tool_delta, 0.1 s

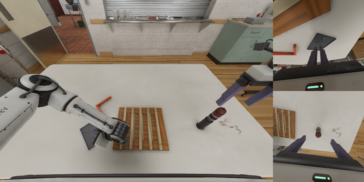R 413 316 221, 0 100 0, 100 0 0, 114. L -241 547 175, -69 70 22, -29 1 -96, 13. Base. Head 0 48. Camera 591, 0 74 67, 100 0 0

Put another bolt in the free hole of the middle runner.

R500500500 L502501498512491511500
